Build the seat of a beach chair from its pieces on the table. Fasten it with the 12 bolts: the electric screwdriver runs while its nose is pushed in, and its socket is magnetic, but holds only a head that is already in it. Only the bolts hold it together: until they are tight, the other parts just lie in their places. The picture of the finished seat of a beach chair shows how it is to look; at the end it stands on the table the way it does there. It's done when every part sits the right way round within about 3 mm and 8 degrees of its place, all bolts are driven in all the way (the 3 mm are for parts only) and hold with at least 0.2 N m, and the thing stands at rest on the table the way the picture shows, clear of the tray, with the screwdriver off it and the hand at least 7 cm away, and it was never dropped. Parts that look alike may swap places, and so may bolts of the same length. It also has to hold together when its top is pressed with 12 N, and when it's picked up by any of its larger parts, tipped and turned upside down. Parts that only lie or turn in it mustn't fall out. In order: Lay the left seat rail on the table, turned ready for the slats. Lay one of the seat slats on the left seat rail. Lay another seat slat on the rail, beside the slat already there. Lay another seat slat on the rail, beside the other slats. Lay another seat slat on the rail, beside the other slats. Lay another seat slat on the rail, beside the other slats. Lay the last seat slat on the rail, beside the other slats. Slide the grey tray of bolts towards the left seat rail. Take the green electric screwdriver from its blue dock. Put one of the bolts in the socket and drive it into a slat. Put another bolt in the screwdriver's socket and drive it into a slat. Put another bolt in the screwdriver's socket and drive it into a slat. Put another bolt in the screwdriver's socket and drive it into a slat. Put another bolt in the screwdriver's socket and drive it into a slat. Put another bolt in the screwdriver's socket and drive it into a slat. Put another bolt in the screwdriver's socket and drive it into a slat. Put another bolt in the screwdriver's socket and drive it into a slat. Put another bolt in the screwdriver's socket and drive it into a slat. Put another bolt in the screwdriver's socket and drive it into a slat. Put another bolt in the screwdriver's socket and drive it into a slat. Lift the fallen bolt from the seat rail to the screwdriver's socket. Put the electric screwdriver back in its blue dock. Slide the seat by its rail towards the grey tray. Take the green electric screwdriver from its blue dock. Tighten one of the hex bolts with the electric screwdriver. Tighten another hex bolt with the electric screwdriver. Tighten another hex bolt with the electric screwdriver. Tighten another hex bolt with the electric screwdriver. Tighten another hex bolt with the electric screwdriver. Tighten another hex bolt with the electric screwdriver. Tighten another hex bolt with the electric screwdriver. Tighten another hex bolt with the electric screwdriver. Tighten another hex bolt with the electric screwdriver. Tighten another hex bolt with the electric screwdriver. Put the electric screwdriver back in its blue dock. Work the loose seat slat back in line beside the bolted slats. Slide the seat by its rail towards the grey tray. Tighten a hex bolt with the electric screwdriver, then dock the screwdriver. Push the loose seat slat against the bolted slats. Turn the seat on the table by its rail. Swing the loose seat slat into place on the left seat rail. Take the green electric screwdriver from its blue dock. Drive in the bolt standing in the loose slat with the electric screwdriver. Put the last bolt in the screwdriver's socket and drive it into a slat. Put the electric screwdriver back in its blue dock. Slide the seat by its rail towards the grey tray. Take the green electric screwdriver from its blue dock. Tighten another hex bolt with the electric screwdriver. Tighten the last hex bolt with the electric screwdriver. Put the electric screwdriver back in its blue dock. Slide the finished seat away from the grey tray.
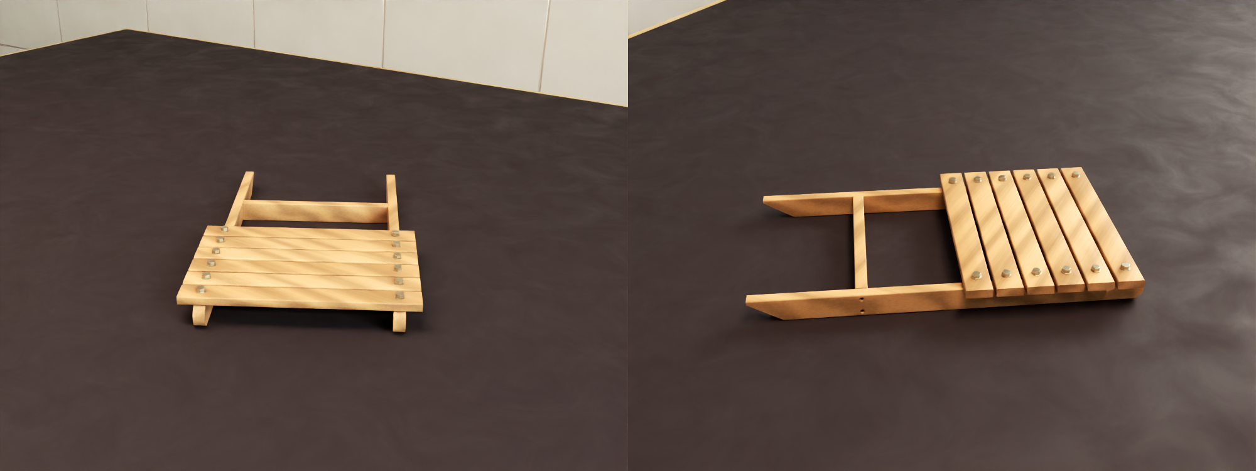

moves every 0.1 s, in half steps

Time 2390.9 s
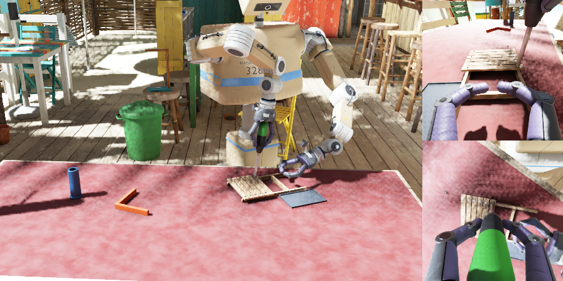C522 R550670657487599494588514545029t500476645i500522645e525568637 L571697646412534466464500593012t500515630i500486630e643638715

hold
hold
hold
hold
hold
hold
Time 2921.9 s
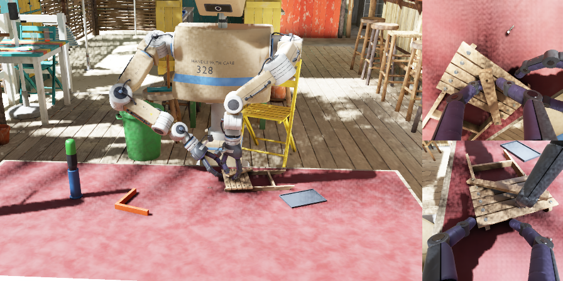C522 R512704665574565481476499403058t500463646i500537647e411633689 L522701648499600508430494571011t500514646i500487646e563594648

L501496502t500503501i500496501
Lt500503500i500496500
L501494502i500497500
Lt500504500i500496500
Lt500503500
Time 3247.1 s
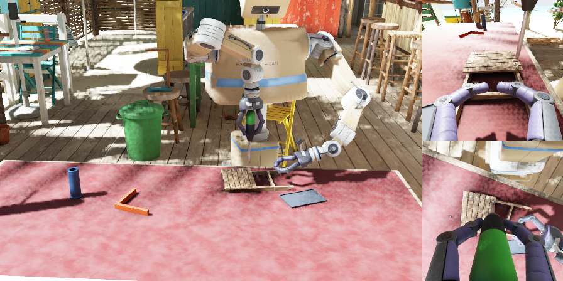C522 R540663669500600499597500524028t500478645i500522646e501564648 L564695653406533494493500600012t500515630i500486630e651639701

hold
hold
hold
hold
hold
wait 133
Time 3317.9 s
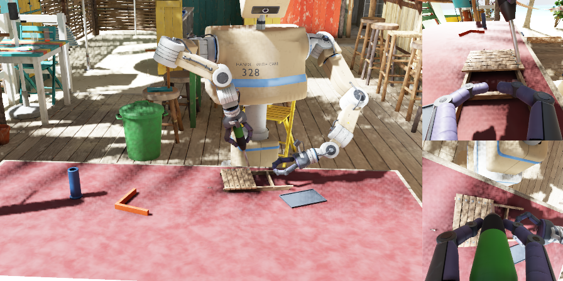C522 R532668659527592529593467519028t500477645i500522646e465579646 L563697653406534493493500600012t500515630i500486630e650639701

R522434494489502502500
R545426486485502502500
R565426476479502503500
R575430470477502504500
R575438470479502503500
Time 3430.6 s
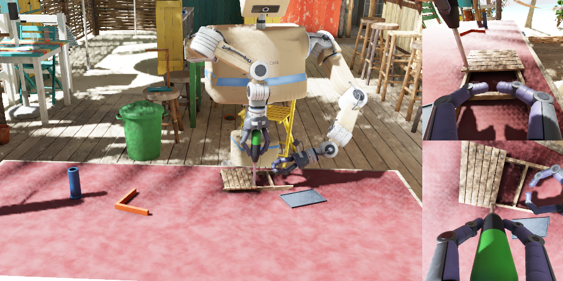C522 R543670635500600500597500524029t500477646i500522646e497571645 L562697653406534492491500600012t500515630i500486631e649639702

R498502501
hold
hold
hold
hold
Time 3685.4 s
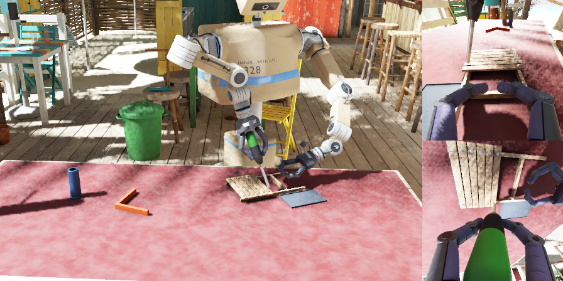C522 R544668628529594484590478537028t500478646i500523646e479573626 L570698645412534467465500594012t500515630i500486630e639636715

R506426499514498536500
R507420500515500542500
R506428503515500538500
R504440502513500530500
R503454501509500520500
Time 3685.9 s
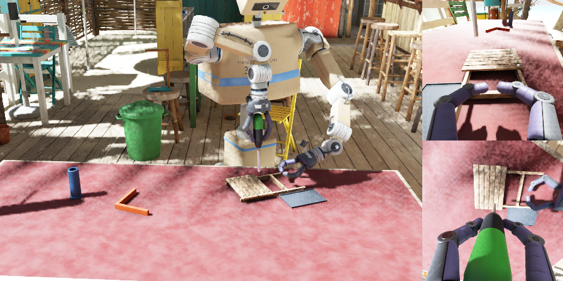C522 R544651628500600497593501537028t500478646i500523646e495558630 L570698645412534467465500594012t500515630i500486630e639636715

R501470502504500511500
R501482502
R499492503501500502500
hold
hold
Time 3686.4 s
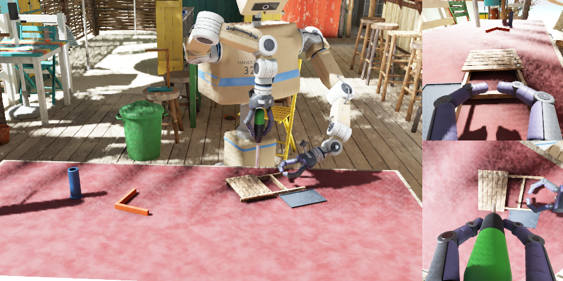C522 R544648628495600499593505537028t500478646i500523646e499556632 L570698645412534467465500594012t500515630i500486630e639636715

hold
hold
hold
Rt500527488
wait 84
R499488503 L499490503
R500468500 L502470503
R498450497498502501500e496472516 L508448507499500498500
R493444483498510501500 L522436517495502491500
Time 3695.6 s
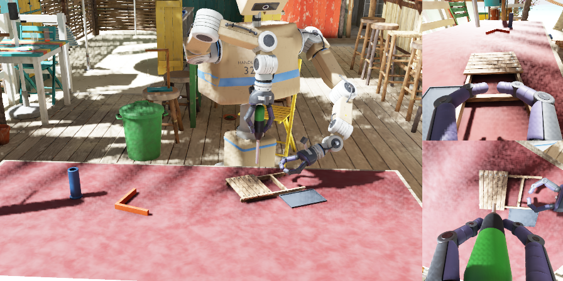C522 R544644628495600499593505537028t500478646i500523646e498553633 L571694645412534467465500594012t500515630i500486630e644635717

R484448468500522500500e485474513 L541434527492506482500
R472460444499540498500e483476510 L562444536486512469500
R461472425499556498500 L576456544483520454500
R457484418500566500500 L585466550480526445500
R456492417500570500500i500460478 L587474554479532440500
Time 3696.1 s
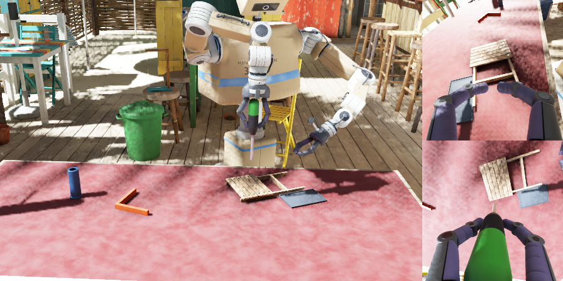C522 R537635612495600502600505498028t500478646i500523646e492550635 L588680655424558471480522596012t500515630i500486630e664622724

R458494420498566501500 L584480553483536438500
R461496425498560501500 L580484551487540438500e528414484
R467498436498548501500 L580484551489546437500
R474502451498536501500 L583482551493548437500
R483508466498522501500 L584482553497550439500
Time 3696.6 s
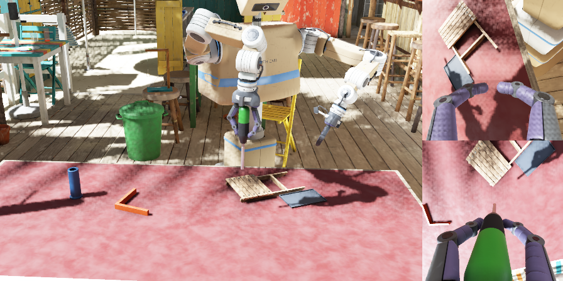C522 R528635594496600504587505452028t500478646i500523646e495555632 L610677668456588483530532590012t500515630i500486630e672602723

R489510481498514501500 L585482555502550443500
R494504494 L583484551507548448500e488428472
L575486546509542456500e486420471
L564486539510532466500e487432482
Re512504505 L555490535509524476500e492450491
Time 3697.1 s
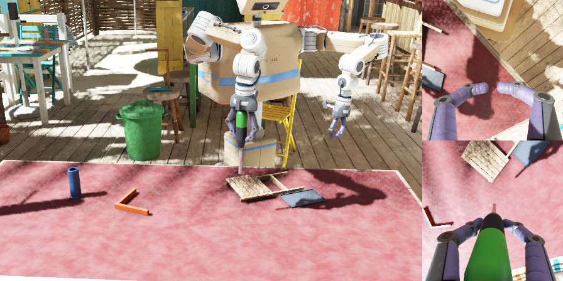C522 R526637591496600504584505446028t500478646i500523646e496557631 L629674680489599495569511572012t500515630i500486630e671584719

L541492527507516484500
L528490516503510489500e495476496
L513498511
hold
R498498504 L499500503
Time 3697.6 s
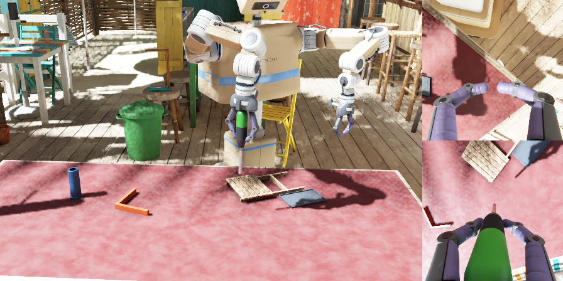C522 R526637591496600504584505446028t500478646i500523646e496556631 L638673684500600499576501564012t500515630i500486630e671579719

hold
hold
B498495495
B494484484
B489471472
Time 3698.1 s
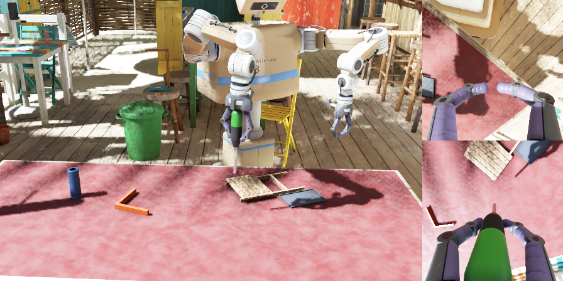C522 R522637591496600504583506445028t500478646i500523646e491556632 L635673682499600499578501563012t500515630i500486630e668579717

B484460461
B480453453
B479450450
B478450449
B481455454
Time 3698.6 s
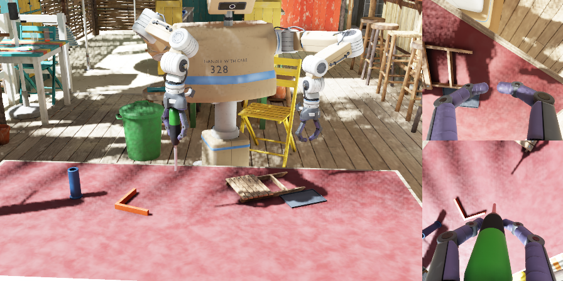C522 R467637597497600505572505431028t500478646i500523646e449556641 L595673667500600500588500548012t500515630i500486630e638579696

B485463463
B490474475
B495487487
B497489490
B498481482
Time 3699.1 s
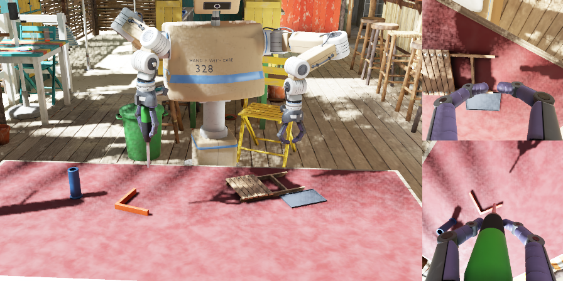C522 R448636602497600505567506426028t500478646i500523646e430556649 L580673662499600500591501542012t500515630i500486630e622579688

B496467469
L485492502501500497500 B494455458
B493446451
B493443447
B493446449
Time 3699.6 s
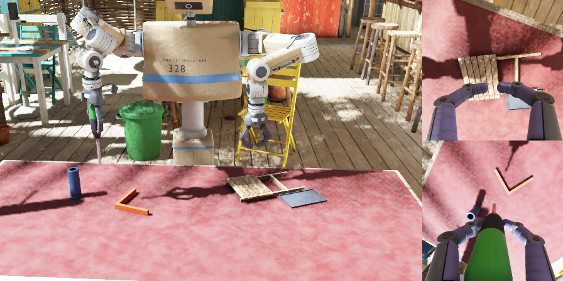C522 R404637611499600505555505417028t500478646i500523646e393556660 L544673651500600500596500528012t500515630i500486630e589579669

B493452455
B495462465
B497476478
hold
hold
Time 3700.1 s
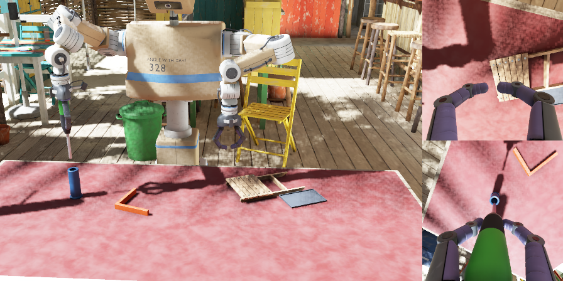C522 R376637621499600505546505411028t500478646i500523646e370556671 L519673647500600500598500518012t500515630i500486630e566579660

hold
hold
hold
hold
hold
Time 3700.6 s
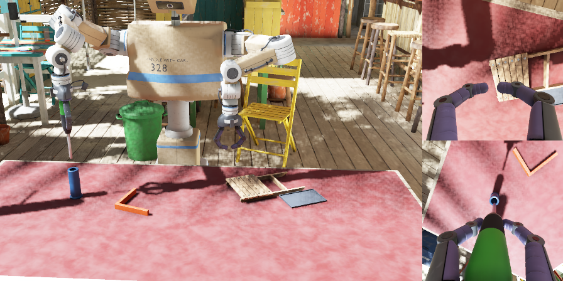C522 R376637621499600505546505411028t500478646i500523646e370556671 L519673647500600500598500518012t500515630i500486630e565579660

hold
hold
hold
hold
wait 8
R500502504
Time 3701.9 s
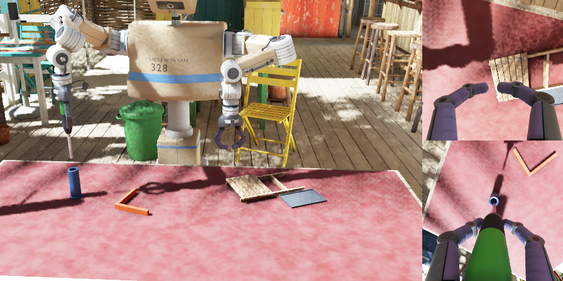C522 R376637621499600505546505411028t500478646i500523646e370556671 L520673647500600500598500518012t500515630i500486630e566579660

R500520507
R499540510498502501500
R500554512
R503562510
R501564506
